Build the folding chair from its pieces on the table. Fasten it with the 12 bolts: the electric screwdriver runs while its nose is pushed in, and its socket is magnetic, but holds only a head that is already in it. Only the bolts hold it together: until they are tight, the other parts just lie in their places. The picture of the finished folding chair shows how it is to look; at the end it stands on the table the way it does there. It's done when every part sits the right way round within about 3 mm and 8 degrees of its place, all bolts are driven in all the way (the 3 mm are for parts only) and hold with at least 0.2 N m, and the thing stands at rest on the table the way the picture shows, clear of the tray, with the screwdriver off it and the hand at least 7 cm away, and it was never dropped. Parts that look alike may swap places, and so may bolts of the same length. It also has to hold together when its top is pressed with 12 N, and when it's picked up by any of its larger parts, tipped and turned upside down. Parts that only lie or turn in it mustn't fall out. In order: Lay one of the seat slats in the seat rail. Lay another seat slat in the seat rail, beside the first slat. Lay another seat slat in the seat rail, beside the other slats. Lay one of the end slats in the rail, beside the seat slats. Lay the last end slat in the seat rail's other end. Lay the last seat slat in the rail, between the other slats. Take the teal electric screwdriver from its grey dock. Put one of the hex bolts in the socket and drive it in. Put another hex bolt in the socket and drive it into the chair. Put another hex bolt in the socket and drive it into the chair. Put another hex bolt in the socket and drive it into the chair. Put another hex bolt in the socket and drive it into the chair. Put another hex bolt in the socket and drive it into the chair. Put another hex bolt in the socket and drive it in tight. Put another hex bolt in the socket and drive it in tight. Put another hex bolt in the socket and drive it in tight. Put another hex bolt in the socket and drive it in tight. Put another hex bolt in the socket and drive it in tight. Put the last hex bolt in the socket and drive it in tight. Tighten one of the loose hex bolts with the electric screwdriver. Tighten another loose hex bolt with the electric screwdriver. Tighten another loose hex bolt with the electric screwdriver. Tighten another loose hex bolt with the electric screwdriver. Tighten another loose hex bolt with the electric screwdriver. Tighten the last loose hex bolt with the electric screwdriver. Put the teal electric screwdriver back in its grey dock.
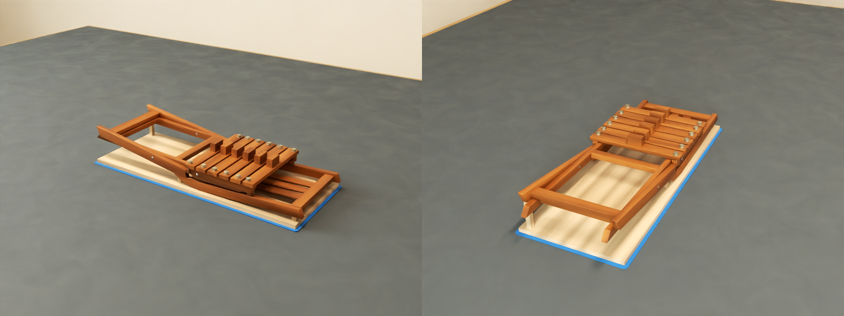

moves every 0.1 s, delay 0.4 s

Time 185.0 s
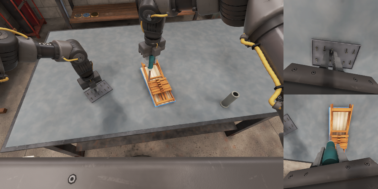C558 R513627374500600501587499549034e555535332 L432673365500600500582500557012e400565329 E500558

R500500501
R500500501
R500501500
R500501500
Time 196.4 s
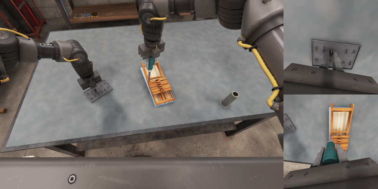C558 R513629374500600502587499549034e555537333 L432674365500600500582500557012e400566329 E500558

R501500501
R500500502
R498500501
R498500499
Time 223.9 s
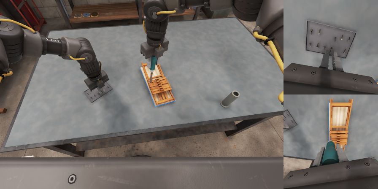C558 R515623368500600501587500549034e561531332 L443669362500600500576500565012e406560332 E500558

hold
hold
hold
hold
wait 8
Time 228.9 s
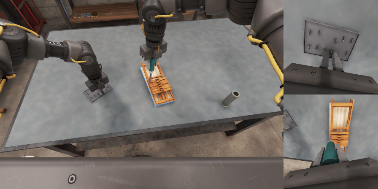C558 R514626369500600501587500549034e560534332 L443673362500600500576500565012e407563332 E500558

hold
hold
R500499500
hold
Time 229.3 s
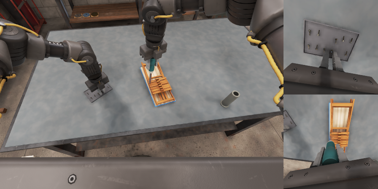C558 R514627369500600501587500549034e559534333 L443673362500600500576500565012e407563332 E500558

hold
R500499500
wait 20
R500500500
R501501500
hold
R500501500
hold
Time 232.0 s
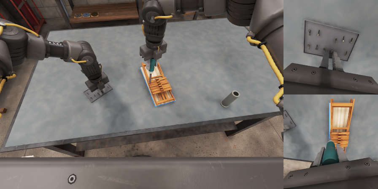C558 R515627370500600501587500549034e559534333 L443673362500600500576500565012e407563332 E500558

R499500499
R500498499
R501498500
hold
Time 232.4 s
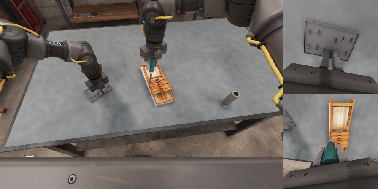C558 R515628370500600501587500549034e559535333 L443673362500600500576500565012e407563332 E500558

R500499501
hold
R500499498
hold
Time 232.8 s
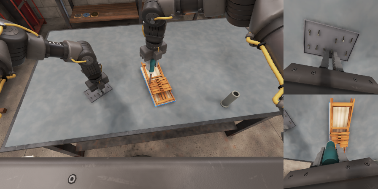C558 R515628370500600501587500549034e560535333 L443673362500600500576500565012e407563332 E500558

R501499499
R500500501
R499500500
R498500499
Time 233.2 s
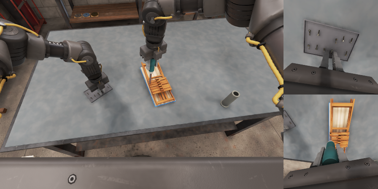C558 R515628369500600501587500549034e560535333 L443673362500600500576500565012e407563332 E500558

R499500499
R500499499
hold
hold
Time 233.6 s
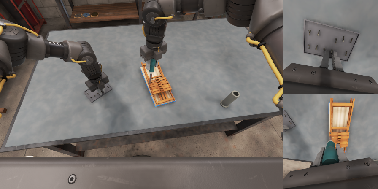C558 R515628370500600501587500549034e559535333 L443673362500600500576500565012e407563332 E500558

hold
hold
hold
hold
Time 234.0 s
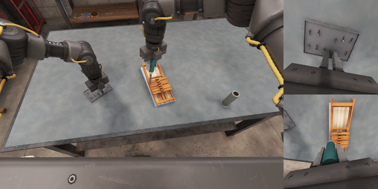C558 R515628369500600502587499549034e560535333 L443673362500600500576500565012e407563332 E500558

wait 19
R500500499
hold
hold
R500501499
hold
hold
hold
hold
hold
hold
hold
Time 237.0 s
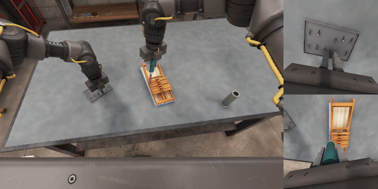C558 R515628369500600502587499549034e560535333 L443673362500600500576500565012e407563332 E500558

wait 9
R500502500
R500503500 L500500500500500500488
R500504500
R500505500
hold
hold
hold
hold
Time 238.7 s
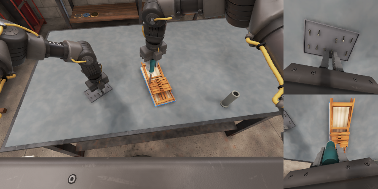C558 R515629370500600502587499549034e559536333 L443673362500600500576500565012e407563332 E500558

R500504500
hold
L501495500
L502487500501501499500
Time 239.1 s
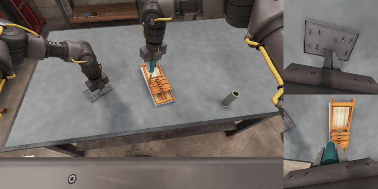C558 R515629370500600501587499549034e559536333 L443673362500600500576500565002e407563332 E500558

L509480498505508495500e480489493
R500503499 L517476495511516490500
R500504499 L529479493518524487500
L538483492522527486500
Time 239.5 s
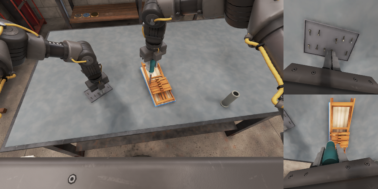C558 R515629370500600501587499549034e559536333 L443672362500600501576500565002e406562332 E500558

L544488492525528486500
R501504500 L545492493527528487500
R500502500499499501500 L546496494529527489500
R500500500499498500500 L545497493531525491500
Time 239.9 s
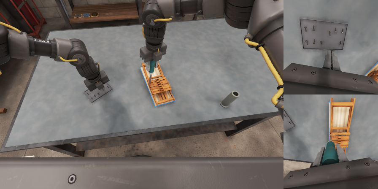C558 R515630370500600502587499549034e560536333 L451663360515598516588480544002e395559328 E500558

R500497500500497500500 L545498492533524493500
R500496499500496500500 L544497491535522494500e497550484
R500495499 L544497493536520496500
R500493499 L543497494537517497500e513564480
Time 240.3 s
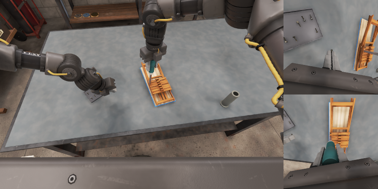C558 R515630370499600501587500549034e559536333 L469660357539583539591458498002e388569323 E500558

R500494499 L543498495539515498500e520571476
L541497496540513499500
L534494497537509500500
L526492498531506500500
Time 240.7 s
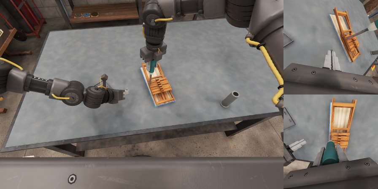C558 R515629369500600501585500553034e560535333 L486659353558558557581463454002e389589317 E500558

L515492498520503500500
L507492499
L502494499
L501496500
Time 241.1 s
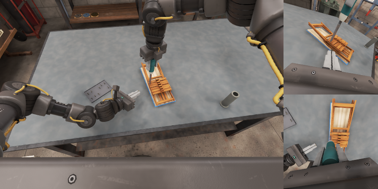C558 R515628369500600501585500553034e560535333 L500658352569527567571491431002e399609310 E500558

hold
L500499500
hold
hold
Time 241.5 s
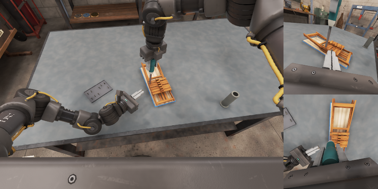C558 R515628369500600501585500553034e560535333 L503655351570518569570500429002e401611310 E500558

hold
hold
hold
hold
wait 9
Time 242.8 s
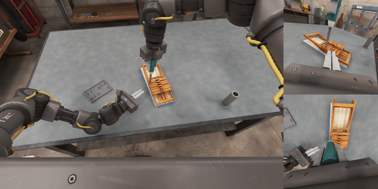C558 R515628369500600501585500553034e560535333 L503655351570518569570500429002e401611310 E500558

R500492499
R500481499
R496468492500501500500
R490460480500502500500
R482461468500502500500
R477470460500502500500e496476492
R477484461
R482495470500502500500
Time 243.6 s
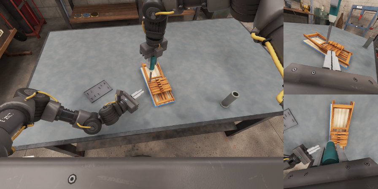C558 R514622368499600501585500553034e560531332 L503655351570518569570500429002e401611309 E500558

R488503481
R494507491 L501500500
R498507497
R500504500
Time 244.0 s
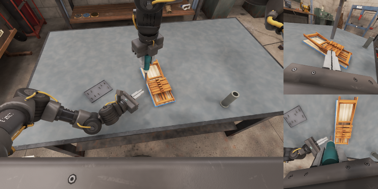C558 R505610354500600502586499550034e559521329 L503655352570518569570500429002e401611310 E500558

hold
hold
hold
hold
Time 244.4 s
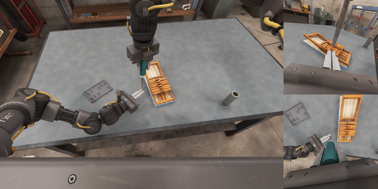C558 R503613350499600502587500549034e558523329 L503655351570518569570500429002e401611310 E500558

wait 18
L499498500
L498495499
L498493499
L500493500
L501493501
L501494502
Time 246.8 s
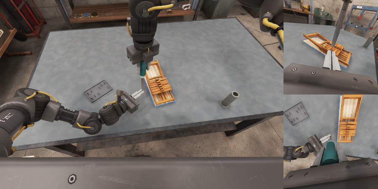C558 R503613350499600502587500549034e558523329 L503654351570518569570500429002e401611310 E500558

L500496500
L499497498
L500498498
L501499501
